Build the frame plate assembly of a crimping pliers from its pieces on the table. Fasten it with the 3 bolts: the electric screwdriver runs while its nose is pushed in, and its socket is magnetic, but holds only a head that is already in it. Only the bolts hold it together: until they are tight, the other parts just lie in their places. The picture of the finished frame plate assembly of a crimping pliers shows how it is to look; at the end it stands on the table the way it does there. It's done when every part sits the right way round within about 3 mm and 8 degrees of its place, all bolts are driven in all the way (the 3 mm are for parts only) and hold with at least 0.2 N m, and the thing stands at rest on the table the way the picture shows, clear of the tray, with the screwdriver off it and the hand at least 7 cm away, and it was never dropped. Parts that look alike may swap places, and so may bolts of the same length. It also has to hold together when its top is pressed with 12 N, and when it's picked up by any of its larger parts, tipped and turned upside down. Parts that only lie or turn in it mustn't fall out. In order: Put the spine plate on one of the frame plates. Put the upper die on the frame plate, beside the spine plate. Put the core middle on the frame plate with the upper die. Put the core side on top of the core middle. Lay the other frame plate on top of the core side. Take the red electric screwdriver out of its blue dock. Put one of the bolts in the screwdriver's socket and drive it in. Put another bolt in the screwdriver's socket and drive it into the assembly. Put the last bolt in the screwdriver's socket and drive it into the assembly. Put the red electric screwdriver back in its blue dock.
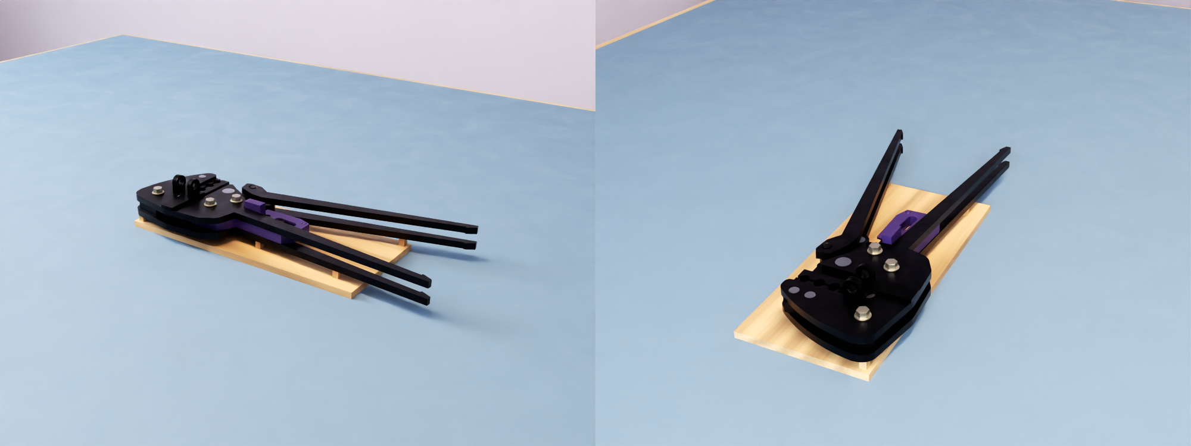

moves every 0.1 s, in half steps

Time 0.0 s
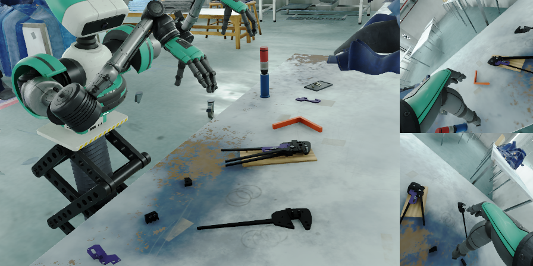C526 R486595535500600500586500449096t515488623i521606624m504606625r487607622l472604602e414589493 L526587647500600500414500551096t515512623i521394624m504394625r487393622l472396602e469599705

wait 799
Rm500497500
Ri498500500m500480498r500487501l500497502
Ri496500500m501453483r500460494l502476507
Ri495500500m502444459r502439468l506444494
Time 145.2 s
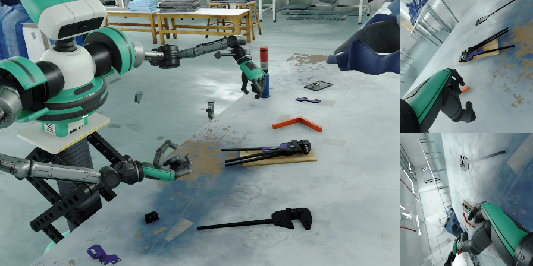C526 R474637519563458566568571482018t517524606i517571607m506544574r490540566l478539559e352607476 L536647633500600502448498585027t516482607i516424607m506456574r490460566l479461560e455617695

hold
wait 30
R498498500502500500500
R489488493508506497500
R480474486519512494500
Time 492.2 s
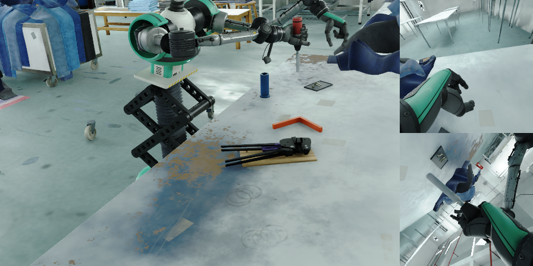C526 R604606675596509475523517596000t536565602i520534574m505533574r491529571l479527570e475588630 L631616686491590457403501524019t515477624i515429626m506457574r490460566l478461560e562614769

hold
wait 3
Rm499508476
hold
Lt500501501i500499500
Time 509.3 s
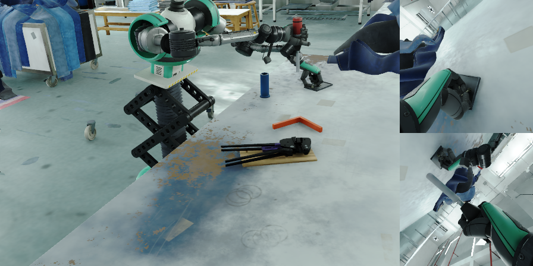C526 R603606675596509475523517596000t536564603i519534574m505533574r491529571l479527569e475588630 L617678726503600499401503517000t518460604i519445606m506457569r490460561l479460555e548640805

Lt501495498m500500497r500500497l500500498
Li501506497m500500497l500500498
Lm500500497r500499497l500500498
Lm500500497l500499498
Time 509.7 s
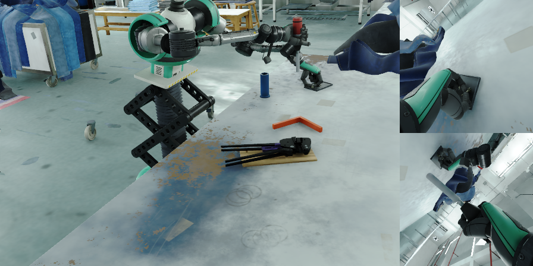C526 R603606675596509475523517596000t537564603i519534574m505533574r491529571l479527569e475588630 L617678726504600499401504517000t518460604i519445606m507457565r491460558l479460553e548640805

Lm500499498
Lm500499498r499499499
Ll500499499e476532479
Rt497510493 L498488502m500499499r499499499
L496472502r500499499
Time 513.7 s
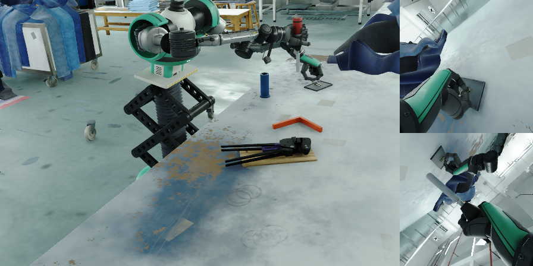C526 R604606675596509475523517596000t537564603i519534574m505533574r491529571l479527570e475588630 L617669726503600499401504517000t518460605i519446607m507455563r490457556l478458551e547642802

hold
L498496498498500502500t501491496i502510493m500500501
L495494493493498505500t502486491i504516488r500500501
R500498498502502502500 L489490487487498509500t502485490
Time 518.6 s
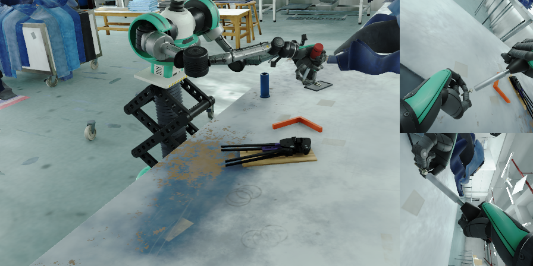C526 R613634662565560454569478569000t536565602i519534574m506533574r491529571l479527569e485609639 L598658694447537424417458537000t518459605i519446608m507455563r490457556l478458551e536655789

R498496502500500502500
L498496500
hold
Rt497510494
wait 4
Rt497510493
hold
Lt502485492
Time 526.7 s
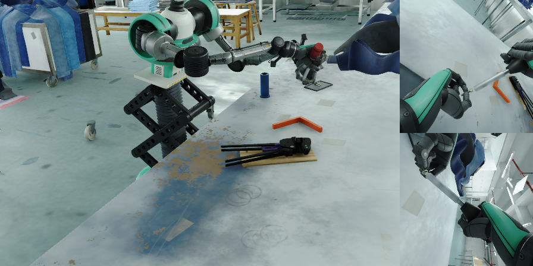C526 R613634662565560453569479569000t536564603i519534574m506533574r491529571l479527569e485609639 L597658694447537424417458537000t518459606i519446608m507455563r490457556l478458551e536655789

L498496500498496504500
L496494498493496505500
L496494496493496507500
Rt497510494 L496494496493496507500
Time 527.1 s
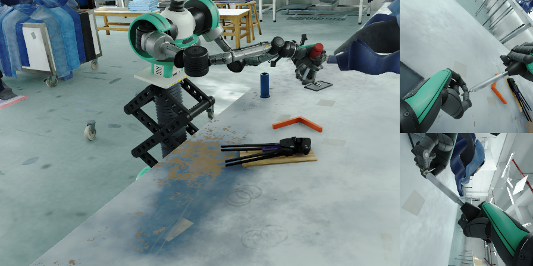C526 R612634662565560453569479569000t536564603i519534574m506533574r491529571l479527569e485609639 L597657694448533421418456536000t518459606i519446608m507455563r490457556l478458551e535655788

L498492496
L498494496
hold
L498498500
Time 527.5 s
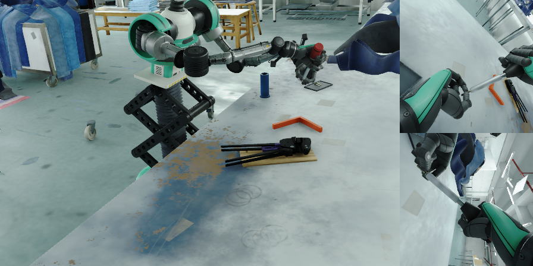C526 R612634662565560453569479569000t536564603i519534574m506533574r491529571l479527569e485609639 L597656693448530420418455536000t518459606i519446608m507455563r490457556l478458551e534656787

hold
R498496500t497510493
hold
Rm499509480 Lt501490496i503514489
Lt501497499i501505497
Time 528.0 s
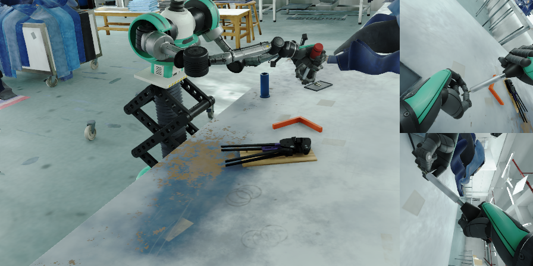C526 R612634662565560453569479569000t536565602i519534574m506533574r491529571l479527569e485609639 L597656693448530420418455536000t518459606i519446608m507455563r490457556l478458551e534656787

Lt500501500i500499500
Lt500502500
Lt500503500i500498500
Lt500503500i500497500
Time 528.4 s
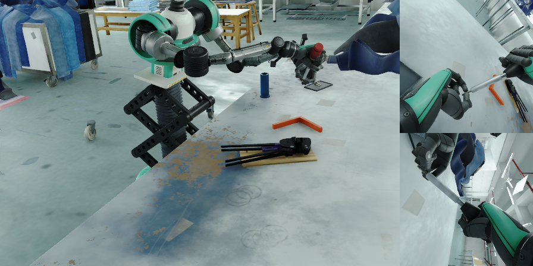C526 R612634662565560453569479569000t536565602i519534574m505533574r491529571l479527569e485609639 L597656693448530420418455536000t518461606i519444608m507455563r490457556l478458551e534656787

Lt500505501i499494500m500501502r500501502l500501501
Lt500505500m500501506r500503503l500501503
Lr500502506l500501503
Rm499509479l498513477 Lm500500506r500501504l501501506
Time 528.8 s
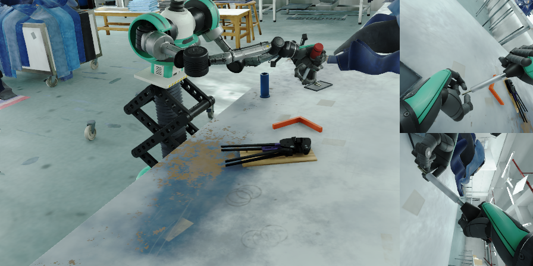C526 R612634662565560453569479569000t536565602i519534574m505533574r491529571l479527569e485609639 L597656693448530420418455536004t518466606i518439608m507456568r490460559l478460553e534656788

Lm500500506r500500503l500500504
Lt500501501r500500502l500500503
R498496500 Lr500500502l500500502
R501488494t498509494 Lm500500501r500500502
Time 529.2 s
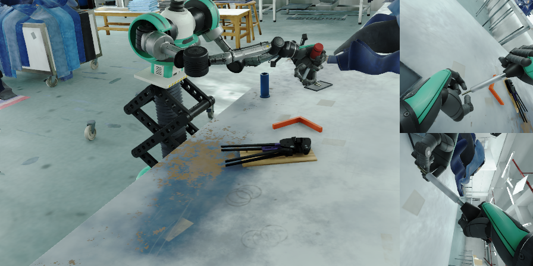C526 R612634662565560453569479569000t536565602i519534574m505533574r491529571l479527569e485609639 L597656693448530420418455536005t518467606i518438608m507456573r490460563l478460558e534656787

R502478486 Lr500500502
R504468478 Lr500500502
R505464474 Lm500500501l500501501
R503466476t497509495 Lr500500501
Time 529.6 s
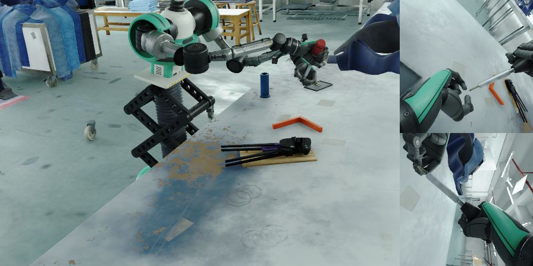C526 R614628657565560453569479569000t537565602i519534574m505533574r491529571l479527569e486605639 L597656693448530420418455536005t518468607i518438608m507456574r490460565l478460559e534656787

R500476484
hold
R498494498
L500500500l501500500
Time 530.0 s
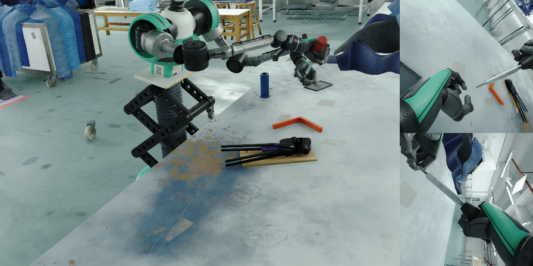C526 R614626655565560453569479569000t537564603i519534574m505533574r491529571l479527569e485603638 L597656693448530420418455536005t518468607i518438608m507456574r490460566l478461560e534656787

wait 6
Rt497510494
hold
hold
hold
hold
Rt497510493
hold
hold
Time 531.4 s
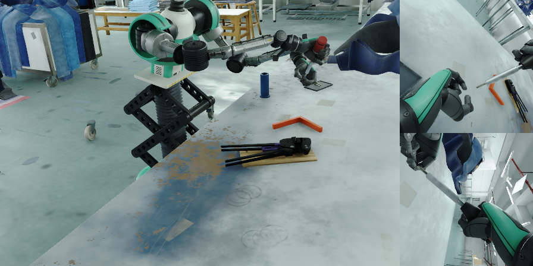C526 R614626655565560453569479569000t536565602i519534574m505533574r491529571l479527569e485603638 L597656693448530420418455536005t518468607i518438608m507456574r490460566l479461560e534656787

Rm500509479
hold
hold
hold
hold
hold
hold
Rm499509479
hold
hold
hold
Rt497509494
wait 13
Rt498509495
hold
Rl499514477
hold
hold
hold
Rl498513477
hold
hold
Rt497510494
hold
hold
hold
hold
Rl498513478
Rt497510493
hold
hold
Rm499509478
hold
hold
hold
hold
hold
R494494495500500500500 L498490502
R490488483496500500500 L500476504
R480480463492502501500e480482480 L508474517
R470476446488502501500 L522482537e514490522
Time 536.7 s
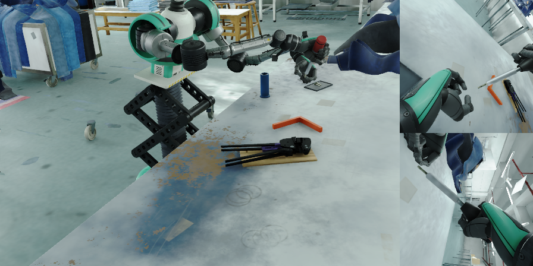C526 R612624651565558451570481569000t536565602i519534574m505533574r491529571l479527569e483601636 L598653694449530420418455536005t518468607i518438608m507456574r490460566l479461560e536655788

R464474431486502500500t497509494 L532494556
R459470423484504498500 L537502565
R455474416482504500500 L535512564
R453474414482504500500t497509495 L532514554
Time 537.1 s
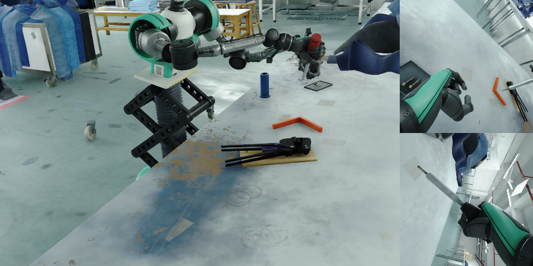C526 R604618635564551443571489570000t536565602i519534574m505533574r491529571l479527569e474598629 L605653707448530420418455536005t518468607i518438608m507456574r490460566l479461560e538653794

R454476412482504500500e449480472 L527516543
R456482410482504500500 L520514533
R456486408482504500500 L512510521
R454486410482504498500
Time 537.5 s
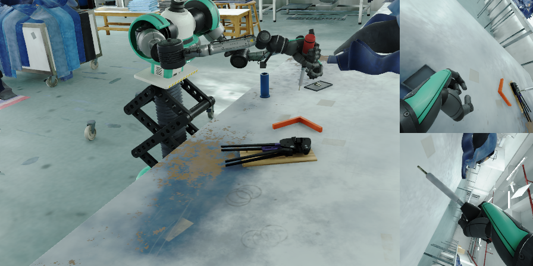C526 R594614615563541435573498569000t536564603i519534574m505533574r491529571l479527569e463595624 L610656714448530420418455536005t518468607i518438608m507456574r490460566l479461560e539652796

R452488414482504498500e453488485 L500500502
R453490416482504500500
R453492416480504500500
R453500414480504500500
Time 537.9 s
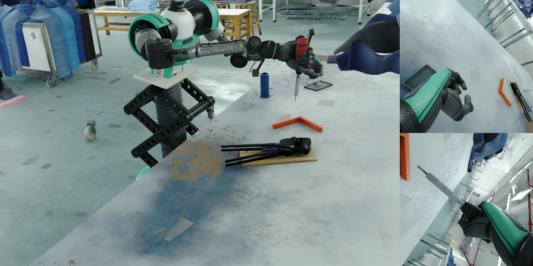C526 R585612596562530428574507567000t536564603i519534574m505533574r491528571l479527569e454594621 L610656714448530420418455536005t518468607i518438608m507456574r490460566l479461560e539652796

R454504412482504498500e464492494
R454504410482504498500
R453506414482504500500
R456512425484504500500
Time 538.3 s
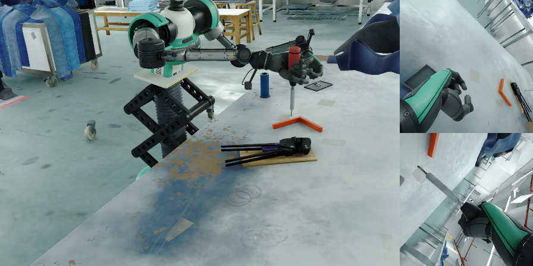C526 R575614577560519423576515563000t536564603i519534574m505533574r491528571l479527569e447592619 L610656714448530420418455536005t518468607i518438608m507456574r490460566l479461560e539651796

R463516435486502498500
R470522444488502499500e488524497
R479528459492502501500
R488534481
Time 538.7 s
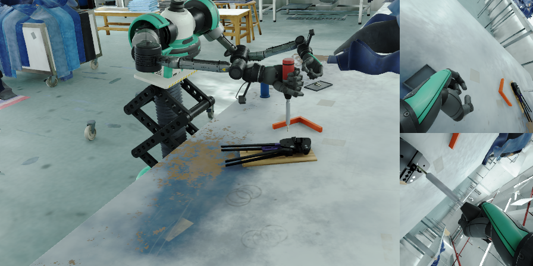C526 R569619565559511420577520560000t536565603i519534574m505533574r491528571l479527569e444596619 L610657714448530420418455536005t518468607i518438608m507456574r490460566l479461560e539652796

R497520494m500509479
R500510502t497510494
hold
hold
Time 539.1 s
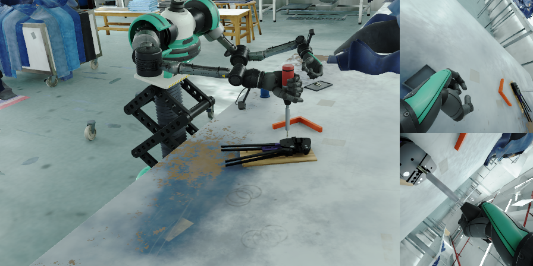C526 R568622564559510420577520560000t536565603i519534574m506533574r491528571l479527569e444599619 L610656714448530420418455536005t518468607i518438608m507456574r490460566l479461560e539652796

hold
hold
hold
hold
Rt498510493r499511476
hold
Rm499509479
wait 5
Rl498513477
hold
hold
Rt497509494
hold
hold
hold
Rm500509480
hold
hold
Rl498514478
hold
hold
hold
Rm499509480
Rr498511476
hold
hold
hold
Rt497509495i502510477
hold
hold
hold
hold
Rr499511476
hold
hold
Ri501510477
hold
hold
Rt497510494
Rm500509480
hold
hold
Rt497510493
hold
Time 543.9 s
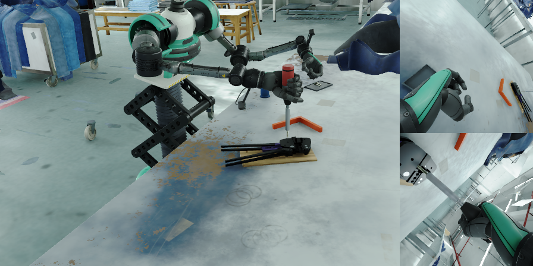C526 R568622564559510420577520560000t536565602i519534574m506533574r491528570l479527569e444599619 L610656714448530420418455536005t518468607i518438608m507456574r490460566l479461560e539652796

hold
hold
hold
hold
hold
Rm499509480
hold
hold
hold
hold
hold
Rr498511476
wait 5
Rl498514479
R498502500
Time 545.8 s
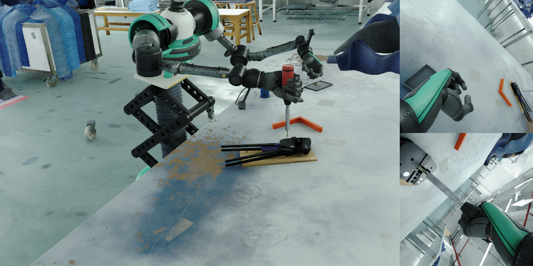C526 R568622564559510420577520560000t536565602i519534574m505533574r491528570l479527569e444599619 L610656714448530420418455536005t518468607i518438608m507456574r490460566l479461560e539652796

R500508500r499511476
R500514502502500500500
R500516504
R500510504
